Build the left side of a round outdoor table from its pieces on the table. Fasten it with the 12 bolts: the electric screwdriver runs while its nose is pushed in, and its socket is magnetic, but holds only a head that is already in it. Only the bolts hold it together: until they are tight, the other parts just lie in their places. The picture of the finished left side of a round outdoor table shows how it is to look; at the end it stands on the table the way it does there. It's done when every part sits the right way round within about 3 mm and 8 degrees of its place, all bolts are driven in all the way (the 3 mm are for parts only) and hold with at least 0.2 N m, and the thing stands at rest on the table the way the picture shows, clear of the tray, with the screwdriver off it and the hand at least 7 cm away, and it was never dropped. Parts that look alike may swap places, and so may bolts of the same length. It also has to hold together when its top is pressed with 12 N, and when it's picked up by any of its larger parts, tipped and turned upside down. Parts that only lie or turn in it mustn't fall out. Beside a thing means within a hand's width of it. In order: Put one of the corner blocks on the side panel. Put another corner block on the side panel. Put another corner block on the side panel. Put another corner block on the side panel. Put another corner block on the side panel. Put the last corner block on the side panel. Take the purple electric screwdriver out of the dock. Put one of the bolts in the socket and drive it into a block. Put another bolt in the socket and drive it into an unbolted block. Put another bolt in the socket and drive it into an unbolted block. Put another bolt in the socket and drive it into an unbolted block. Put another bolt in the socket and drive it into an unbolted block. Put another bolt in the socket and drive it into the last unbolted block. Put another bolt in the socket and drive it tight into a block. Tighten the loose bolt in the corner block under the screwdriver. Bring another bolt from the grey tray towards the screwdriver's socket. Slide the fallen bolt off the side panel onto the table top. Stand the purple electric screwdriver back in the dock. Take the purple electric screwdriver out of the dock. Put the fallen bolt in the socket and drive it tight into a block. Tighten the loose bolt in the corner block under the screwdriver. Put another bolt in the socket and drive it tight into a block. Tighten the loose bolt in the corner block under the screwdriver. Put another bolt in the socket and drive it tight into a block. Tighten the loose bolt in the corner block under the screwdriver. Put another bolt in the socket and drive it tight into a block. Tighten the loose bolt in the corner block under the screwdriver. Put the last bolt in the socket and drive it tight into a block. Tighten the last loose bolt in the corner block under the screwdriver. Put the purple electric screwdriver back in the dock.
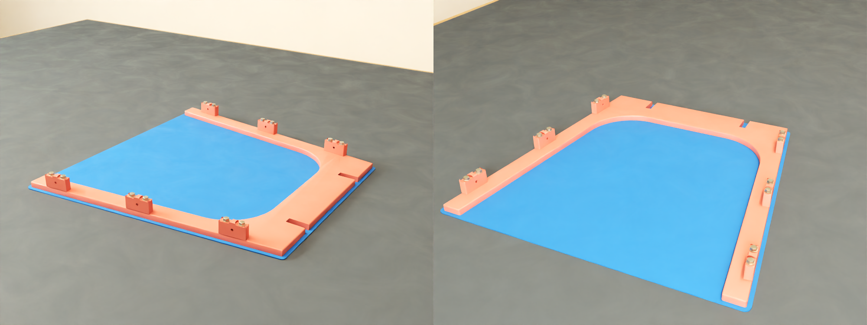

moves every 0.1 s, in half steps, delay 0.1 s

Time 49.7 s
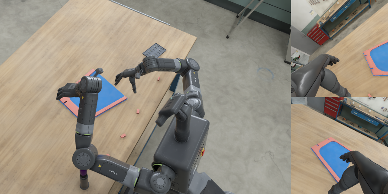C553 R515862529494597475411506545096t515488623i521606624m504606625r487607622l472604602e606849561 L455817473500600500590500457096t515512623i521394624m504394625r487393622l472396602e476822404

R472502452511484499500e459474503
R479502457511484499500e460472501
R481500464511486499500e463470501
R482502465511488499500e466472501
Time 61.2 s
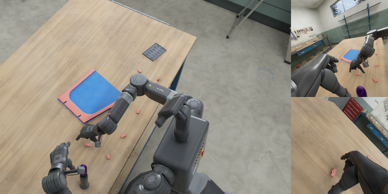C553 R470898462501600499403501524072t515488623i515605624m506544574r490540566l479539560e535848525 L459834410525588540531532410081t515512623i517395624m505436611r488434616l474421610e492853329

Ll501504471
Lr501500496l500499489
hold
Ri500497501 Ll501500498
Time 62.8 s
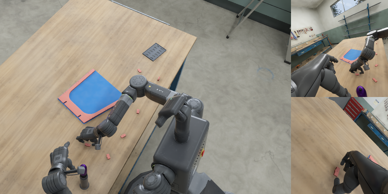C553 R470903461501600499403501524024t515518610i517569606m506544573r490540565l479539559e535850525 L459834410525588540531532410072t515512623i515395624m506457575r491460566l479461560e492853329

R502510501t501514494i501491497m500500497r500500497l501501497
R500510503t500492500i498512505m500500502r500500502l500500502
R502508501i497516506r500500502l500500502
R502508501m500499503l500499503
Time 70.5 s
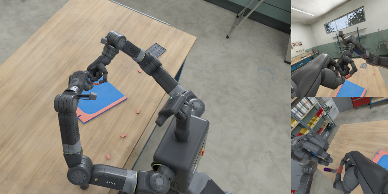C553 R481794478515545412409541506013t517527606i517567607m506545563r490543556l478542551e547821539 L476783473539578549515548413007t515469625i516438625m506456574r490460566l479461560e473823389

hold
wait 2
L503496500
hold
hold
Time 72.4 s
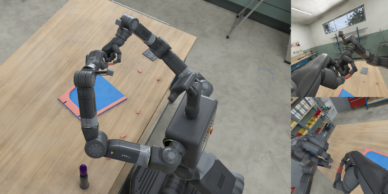C553 R496794511515545412409541506013t517527606i517567607m506545563r490543556l478542551e561821570 L491783507539578550515548413007t515469625i516438625m506456574r490460566l479461560e487823420

B501434499
B501433500
B501431500
B501430500
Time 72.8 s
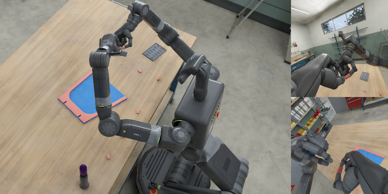C553 R509794538514545412409541506013t517527606i517567607m506545563r490543556l478542551e573821596 L504783534539578549515548413007t515469625i516438625m506456574r490460566l479461560e499823446

B502432500
B502432500
R500498497 B501432500
B501436500
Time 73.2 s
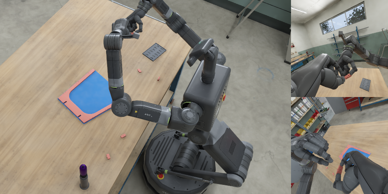C553 R521794566514545412409541506013t517527606i517567607m506545563r490543556l478542551e586821624 L516783561539578549515547413007t515469625i516438625m506456574r490460566l479461560e512823474

B501438500
B501442500
B501447500
B501452500
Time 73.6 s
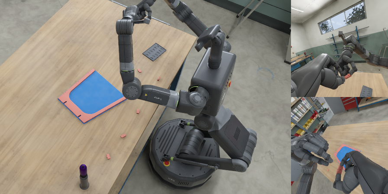C553 R533794591514544412409541506013t517527606i517567607m506545563r490543556l478542551e597821649 L528783586539578549515547413007t515469625i516438625m506456574r490460566l479461560e523823499

B501457500
B501462500
B500469499
B500475500
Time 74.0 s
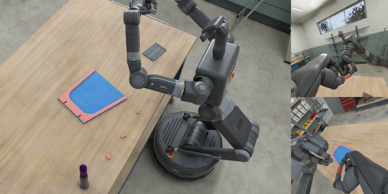C553 R540794607514544412409541506013t517527606i517567607m506545563r490543556l478542551e605821666 L535783602539578549515547413007t515469625i516438625m506456574r490460566l479461560e531823516

B500482500
B500489500
hold
hold
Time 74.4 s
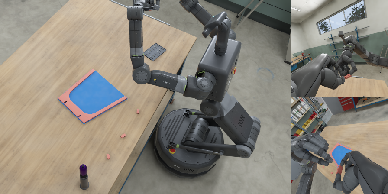C553 R544794613514544412409541506013t517527606i517567607m506545563r490543556l478542551e609821674 L538783609539578549515547413007t515469625i516438625m506456574r490460566l479461560e535823524

hold
hold
hold
hold
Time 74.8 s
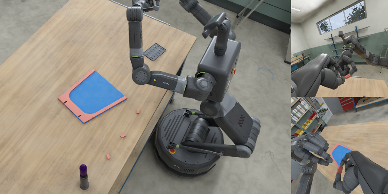C553 R543794613514545412409541506013t517527606i517567607m506545563r490543556l478542551e609821674 L538783608539578549515548413007t515469625i516438625m506456574r490460566l479461560e535823524

hold
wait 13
L506502502
L511510506502500501500
L514518511
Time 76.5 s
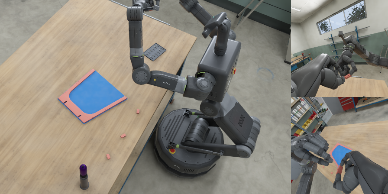C553 R543794613514545412409541506013t517527606i517567607m506545563r490543556l478542551e609821674 L538783608539578549515548413007t515469625i516438625m506456574r490460566l479461560e535823524

L516522513504500501500
L517522514
L517524514
L514520514
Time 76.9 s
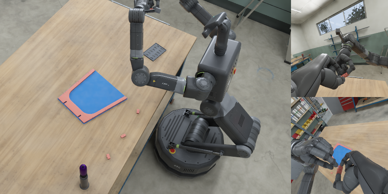C553 R543794613514545412409541506013t517527606i517567607m506545563r490543556l478542551e609821674 L541787611538577551515549414007t515469625i516438625m506456574r490460566l479461560e534827524

L510514510
L508506506
L506504502
L504502501
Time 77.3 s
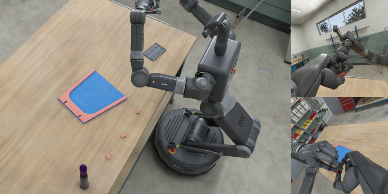C553 R543794613514545412409541506013t517527606i517567607m506545563r490543556l478542551e609821674 L542790613538577551515549414007t515469625i516438625m506456574r490460566l479461560e534830525

hold
hold
hold
Rt499506498
hold
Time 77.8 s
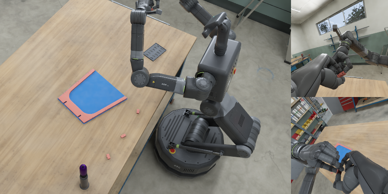C553 R543794613514545412409541506013t517527606i517567607m506545563r490543556l478542551e609821674 L543791614538577551515549414007t515469625i516438625m506456574r490460566l479461560e534830525

hold
hold
Rt501506498
Lt500493499i500505500
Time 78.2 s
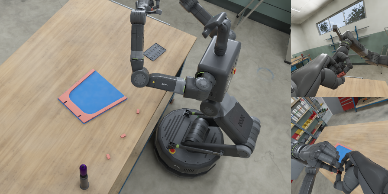C553 R543794613514545412409541506013t516527606i517567608m506545563r490543556l478542551e609821674 L543791614538577551515549414007t515469625i516438625m506456574r490460566l479461560e534830525

hold
Li500505500
L503500500t500498500i501505500
Lt500501500i500505500
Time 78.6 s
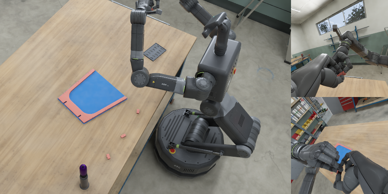C553 R543794613514545412409541506013t516527606i517567607m506545563r490543556l478542551e609821674 L543791614538577551515549414000t515464624i516442626m506456574r490460566l479461560e534830525

hold
Lt501496498i501504498l500500499
Lt501490497i501507497m500500497r500499498l500500498
Lt502487496i502510496r500500497l501500497
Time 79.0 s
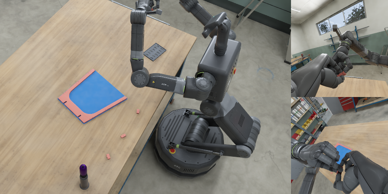C553 R543794613514545412409541506013t516527606i517567608m506545563r490543556l478542551e609821674 L543791614538577551515549414000t515464624i516445626m506456574r490460566l479461559e534831525

Lm500500497
Lt501489497i502510496m500500497r500500497l501499497
Lm500500497r500500497
Lt501490497m500500497l500500498
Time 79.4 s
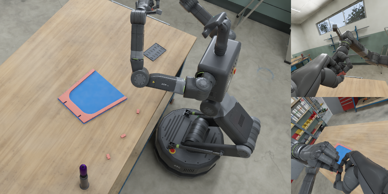C553 R543794613514545412409541506013t516527606i517567608m506545563r490543556l478542551e609821674 L543791614538577551515549414000t515463624i517445625m506456570r490460562l479461556e534831525

Rt500503499i500497499 Lm500500497r500500497l500500498
Rt500499500i500500501 Lm500500497l500500498
Ri500501500 Lm500500497r500499497l500499498
Rt500498500i500502500 Lm500500497l500499498
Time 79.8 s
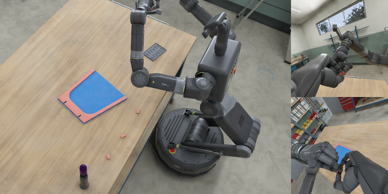C553 R543794613514545412409541506014t516527607i517567608m506545563r490543556l478542551e609821674 L543791614538577551515549414000t515463624i517445625m506456566r490460559l479460553e534831525

Rt500497500i500503499 Lm500500497
Rt499496500i499504500 Lm500499498r500499499l500499499
Rt499491500i499509500m500499505r500499502l500499501 Ll500499499
Ri499507500m500500506r500498506l501498505 Lm500499499
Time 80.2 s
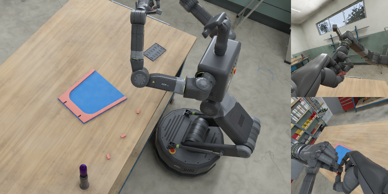C553 R543794613514545412409541506019t516524607i517570607m506545563r490543556l478542551e609821674 L543791614538577551515549414000t515463624i517445625m507456563r490459557l478459552e534831525

Rt500495500m500500506r500498504l500498504 Lr499499499
Rm500500506r500499507l501498506
Rm500499505r500499505l500499504 Lr499499499
Rm500499504r500499505l501500504 Lr500499499
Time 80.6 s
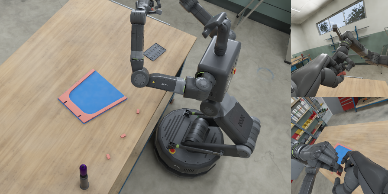C553 R543794613514545412409541506029t515517607i516577607m506544571r490541562l479539557e609821674 L543791614538577551515549414000t515463624i517445625m507455563r490458556l478458551e534831525

Rr500500502l500500502
Rm500500501
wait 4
Rt501500500
R502496504 L499492494
R501490514 L493482487
R504494529503500503500 L481482479499498502500
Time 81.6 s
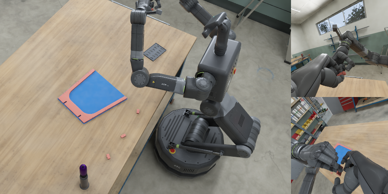C553 R543794613514545412409541506028t516517607i516577607m506543574r490541566l479539559e609821674 L543791613538577551515549414000t515463624i517445625m507455563r490457556l478458551e534830525

R513508544507498504500 L465498474494494501500t502489496
R525530554513498506500 L449528471490488502500
R534552559519496508500 L439560474486482504500
R543566558522496511500 L435582478483480505500
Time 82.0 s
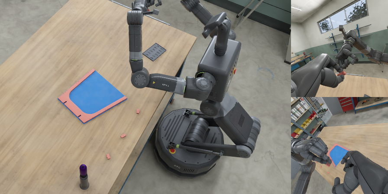C553 R544795620514548413408540507028t516517607i516577607m506543574r490541566l479539559e612822677 L537790609537578550517548414000t515462624i517445625m507455563r490457556l478458551e534829522

R544570557524496512500 L434588480482478503500
R548572555524496512500 L434588480482478503500t501490497
R553574556524494512500 L432588476482478503500
R553574556524494512500 L434588477483480505500
